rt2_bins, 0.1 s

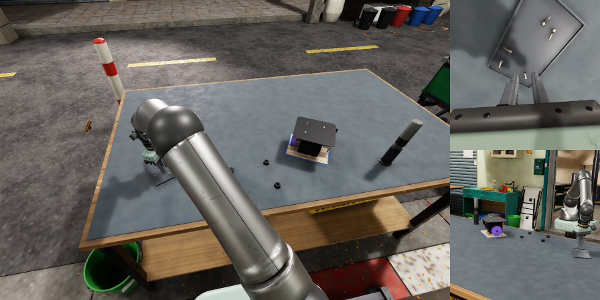R 587 271 43, -6 -11 -99, 88 -48 0, 20. Base. Camera 12 135 694, 69 -13 -71, -18 -98 0

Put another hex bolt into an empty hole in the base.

0 128 128 127 128 128 129 208 128 128 128
